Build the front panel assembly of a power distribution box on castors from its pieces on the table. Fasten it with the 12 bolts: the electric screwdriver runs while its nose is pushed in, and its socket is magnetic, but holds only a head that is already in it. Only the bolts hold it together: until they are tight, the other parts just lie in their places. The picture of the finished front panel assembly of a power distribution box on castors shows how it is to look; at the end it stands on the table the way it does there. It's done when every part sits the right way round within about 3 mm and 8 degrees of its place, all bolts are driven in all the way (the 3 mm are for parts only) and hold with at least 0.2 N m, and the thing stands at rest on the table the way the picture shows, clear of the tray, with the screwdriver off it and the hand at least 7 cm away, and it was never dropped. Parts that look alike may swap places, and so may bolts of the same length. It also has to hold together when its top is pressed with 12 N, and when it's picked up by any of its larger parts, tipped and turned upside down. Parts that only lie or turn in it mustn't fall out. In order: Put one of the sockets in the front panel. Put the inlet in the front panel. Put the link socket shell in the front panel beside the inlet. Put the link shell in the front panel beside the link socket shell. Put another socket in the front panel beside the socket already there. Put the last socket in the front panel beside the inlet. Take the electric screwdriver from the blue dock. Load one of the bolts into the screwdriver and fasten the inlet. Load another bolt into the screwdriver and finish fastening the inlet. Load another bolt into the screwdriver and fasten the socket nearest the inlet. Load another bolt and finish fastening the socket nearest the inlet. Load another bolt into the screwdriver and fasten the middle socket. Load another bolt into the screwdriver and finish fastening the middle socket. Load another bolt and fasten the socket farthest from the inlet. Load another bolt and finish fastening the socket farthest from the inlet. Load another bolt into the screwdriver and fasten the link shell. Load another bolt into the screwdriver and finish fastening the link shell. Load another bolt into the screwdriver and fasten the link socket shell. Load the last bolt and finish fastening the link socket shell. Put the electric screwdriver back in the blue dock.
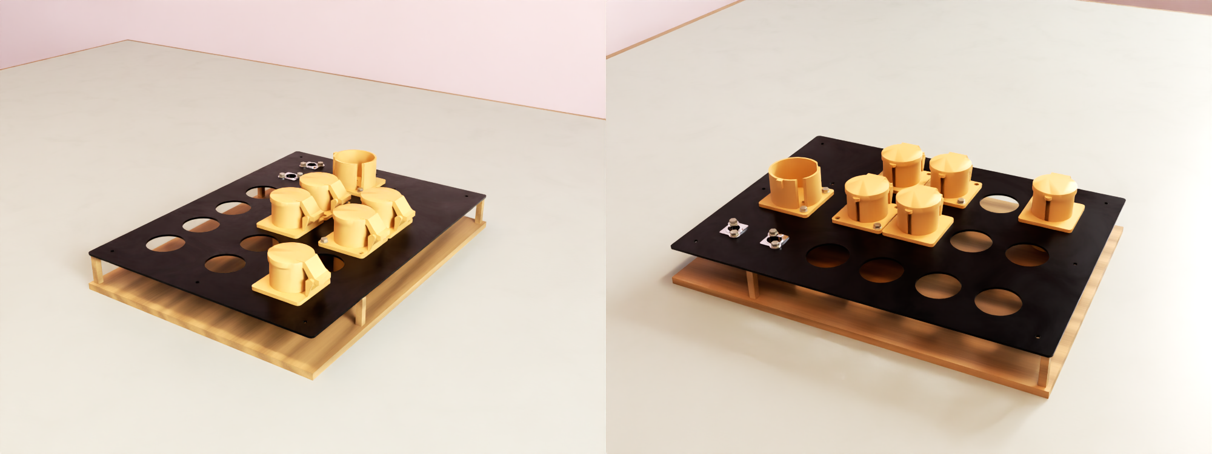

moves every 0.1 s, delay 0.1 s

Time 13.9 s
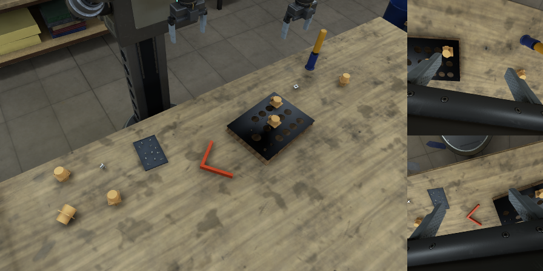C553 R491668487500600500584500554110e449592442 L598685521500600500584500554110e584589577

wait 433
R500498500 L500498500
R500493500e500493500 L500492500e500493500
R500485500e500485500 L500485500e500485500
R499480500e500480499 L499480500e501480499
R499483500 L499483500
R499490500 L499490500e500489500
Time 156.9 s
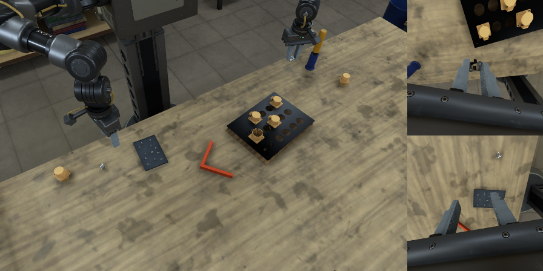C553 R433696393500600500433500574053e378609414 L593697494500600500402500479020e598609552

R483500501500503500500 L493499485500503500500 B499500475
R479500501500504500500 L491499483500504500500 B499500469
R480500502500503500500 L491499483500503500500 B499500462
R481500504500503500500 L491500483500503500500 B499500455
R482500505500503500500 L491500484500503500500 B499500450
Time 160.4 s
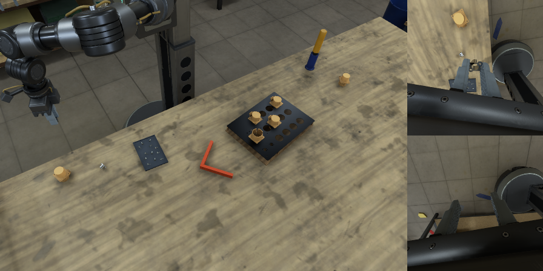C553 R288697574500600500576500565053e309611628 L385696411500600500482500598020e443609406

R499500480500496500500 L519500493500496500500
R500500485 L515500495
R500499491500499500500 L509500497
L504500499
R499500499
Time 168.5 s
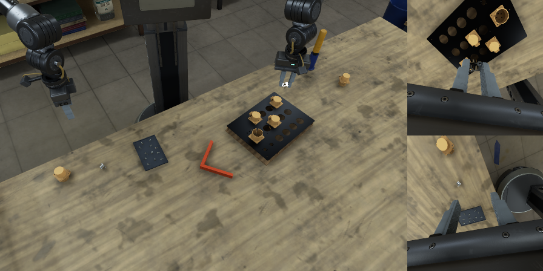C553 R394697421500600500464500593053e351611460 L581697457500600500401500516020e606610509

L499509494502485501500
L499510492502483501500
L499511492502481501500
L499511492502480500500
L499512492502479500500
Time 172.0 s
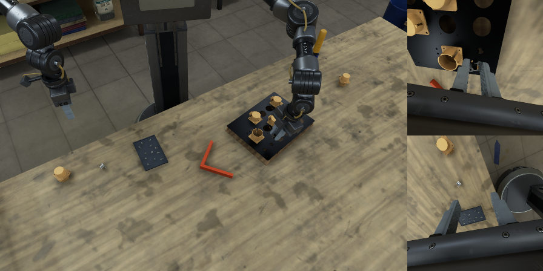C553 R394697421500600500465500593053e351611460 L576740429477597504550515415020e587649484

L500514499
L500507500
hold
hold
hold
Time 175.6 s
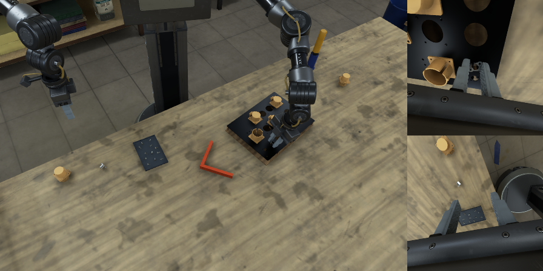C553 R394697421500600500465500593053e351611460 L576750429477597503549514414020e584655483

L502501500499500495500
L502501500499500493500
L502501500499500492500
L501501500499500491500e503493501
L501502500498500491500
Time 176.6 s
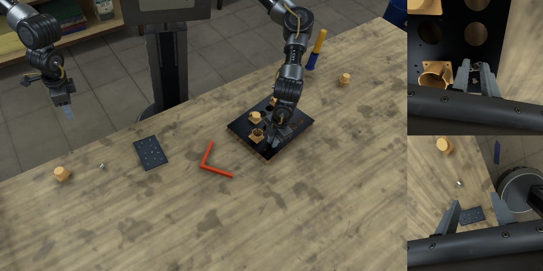C553 R394696421500600500464500593053e351611460 L576751429500600499551499414020e586653483

hold
hold
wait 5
L500502500
L501503501
hold
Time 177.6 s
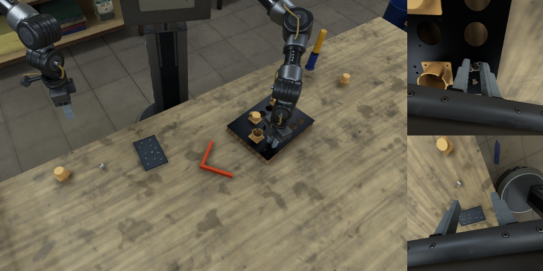C553 R394697421500600500464500593053e351611460 L576751429500600499551499414020e585653483

L501501501
hold
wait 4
L500501500500500500514
L500501500500500500507
hold
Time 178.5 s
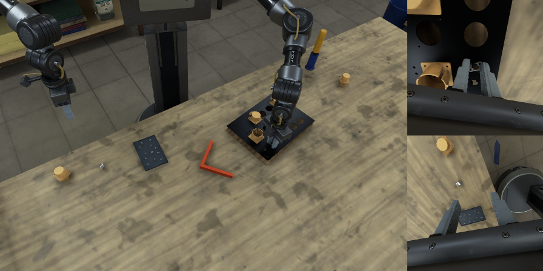C553 R394697421500600500465500593053e351611460 L576752429500600499551499414021e585653483

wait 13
L501501499
hold
hold
hold
hold
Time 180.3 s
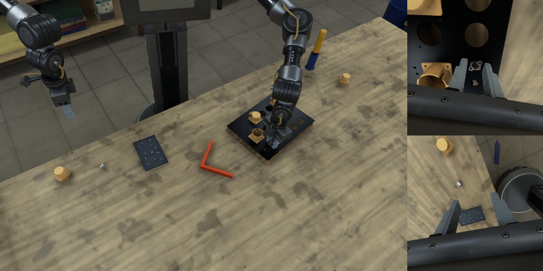C553 R394697421500600500464500593053e351611460 L576752429500600499551499414027e585653483

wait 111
R501501499500500500481 L500500500
R502506498500498500500 L500496500
R504513495501496499500 L500491500
R507523491501492498500 L500485499
R510533486501489498500 L500480500
R513542482501486498500 L500473500
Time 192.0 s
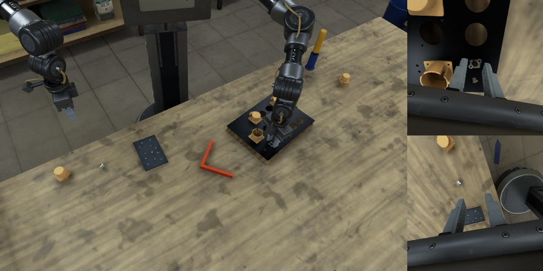C553 R396701419501600501459499591034e353614458 L576749429500600499551499414027e586651483

R515548480502485497500e524525481 L501465502
R516550480502484497500 L501459507500501500500
R516549481502484496500 L502456513500503500500e516465512
R515548481501484496500 L504456522501504500500
R514546482501485497500e528536487 L505456528501505500500e520458521
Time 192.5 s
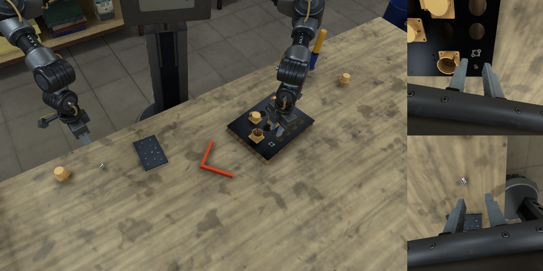C553 R403724410505600506437498578034e365626449 L576731432501600498549498413027e592640487

R511544486500487498500 L505459533501505500500e521462526
R510537489500491498500 L505457533501506501500e518459527
R505531493500495499500 L504457532501506501500
R502529498 L504460532501505501500e514467527
R500524499 L504464529501505500500e510468525
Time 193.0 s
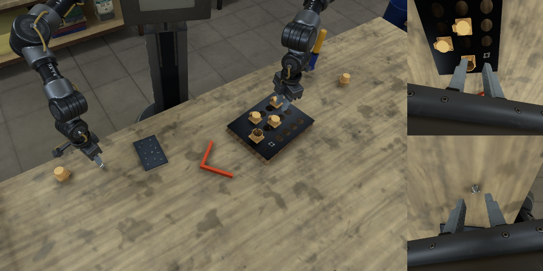C553 R408744403507599509424500565034e378641444 L579710446500600499541499409027e602621500

R500516499 L503470524501504500500
R500508500 L502480516501503500500
L501488509
L501494504
hold
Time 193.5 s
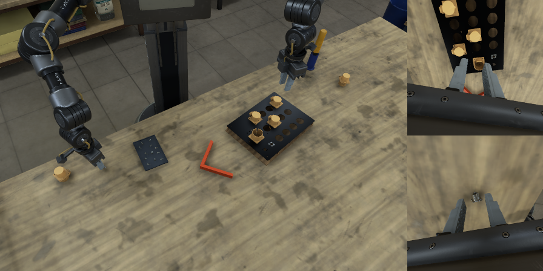C553 R408752403507599509424500564034e380647443 L581697457500600499536499407027e607611509

hold
hold
hold
R500500500
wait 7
R500503500499499500500
R500507500499498500500
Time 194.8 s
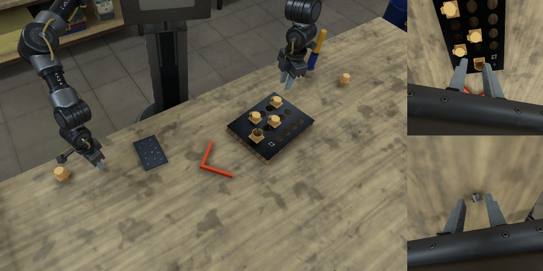C553 R408752403507599509424500564034e380647443 L581697457500600500536500407027e607610509

R500512500499497501500
R500515500498497502500
R500514500
R500511500499499501500
R500507500
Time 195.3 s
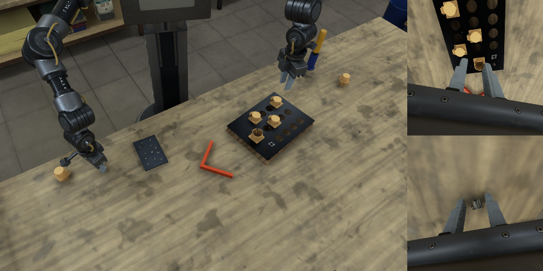C553 R408758403505600506421500561034e382650443 L581697457500600500536500407027e607610509

R500505500
R500503500
R500502500
R500501500
R499501500500500500466
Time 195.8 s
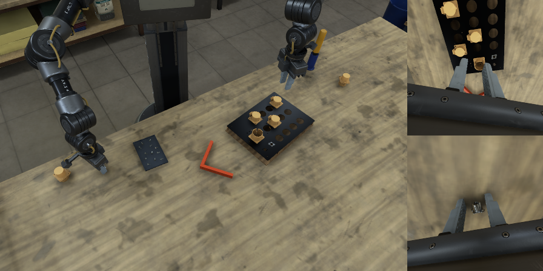C553 R408760403505600506421500561034e383652443 L581697457500600500536500407027e607610509

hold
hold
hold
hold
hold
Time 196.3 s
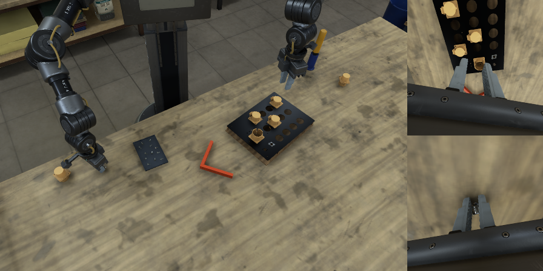C553 R408760403505600507421500561013e383652443 L581697457500600500536500407027e607610509

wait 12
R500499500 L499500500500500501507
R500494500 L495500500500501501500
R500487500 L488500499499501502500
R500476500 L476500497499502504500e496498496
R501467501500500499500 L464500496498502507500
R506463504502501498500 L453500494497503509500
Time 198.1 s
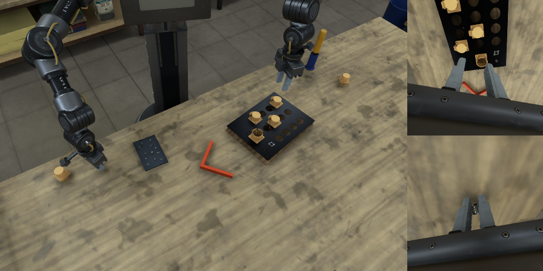C553 R408755403504600506421500561013e381649443 L576697457497600499535500406034e606611509

R513464508504502497500 L447500494497503510500
R527470516507504495500 L444500494497504511500e493504487
R540477523510507492500 L444500494497504511500
R548483527512508490500 L443500494497504512500
R550487529513508489500 L443500495497504512500
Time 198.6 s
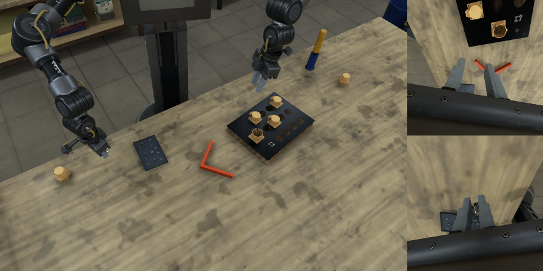C553 R418739408512598513424501565013e378640443 L551697454481598495529501404034e602612503

R551487529513508489500 L444499494497503511500
R552487529513509489500 L444499493496503511500e487508483
R552486529512509489500 L444499494496504511500
R552486529512509489500 L445500495497504511500
R551486529513508489500 L449502495497503510500
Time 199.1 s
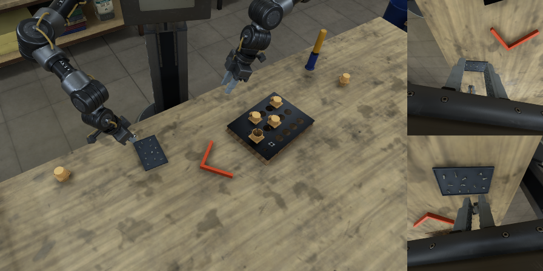C553 R443733422533590530435499576013e381644443 L523697452463592492523501403034e596617494

R552487529513508489500 L456507495498502509500
R552487529513509489500e505519501 L466513495498502506500
R552487529513509489500 L474518495
R551486529512509489500 L480522496499500502500e486514486
R550486527512509489500 L484524497499500501500
